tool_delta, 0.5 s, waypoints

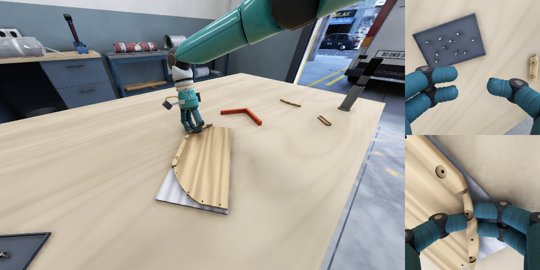R -28 280 399, 18 95 -26, -53 31 79, 4, tips 0 -12 129, 12 8 130, -12 11 130. L -300 143 21, 0 100 0, 96 0 -29, 30, tips 0 24 129, 12 -23 131, -12 -23 131. Base. Head -39 36. Camera 293, 0 59 81, 100 0 0

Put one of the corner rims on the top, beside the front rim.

R499503501500500500496t500504498i500497498m500496499 L500500500500500500501t500500500i500500500m500500501 B499500500
